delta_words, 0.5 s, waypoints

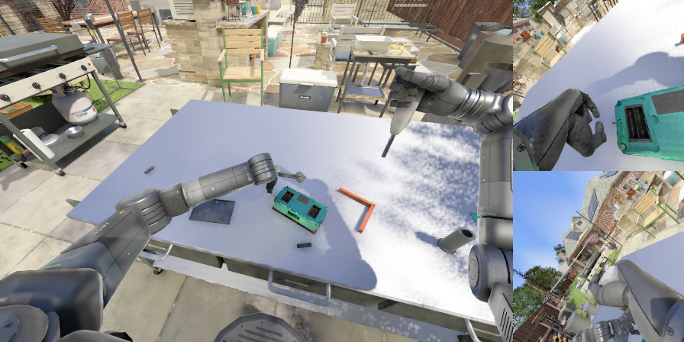R 283 160 409, -98 -9 -16, -16 -2 99, 0, tips 37 65 102, 20 35 72, 6 33 72, -9 28 69, -21 28 68. L 47 550 454, -1 100 0, -23 0 -97, 1, tips 18 -35 106, 19 -59 108, 7 -43 74, -10 -40 66, -22 -39 60. Base. Head 14 42. Camera 597, -1 71 70, 100 2 0

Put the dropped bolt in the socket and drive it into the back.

R up 1 tipaway 0t498509494i502509480m500510484r498512482l498513478 L right 2 down 10 away 2 cw 10t500500500i500500500m500500499r500500500l500500500 B500500500
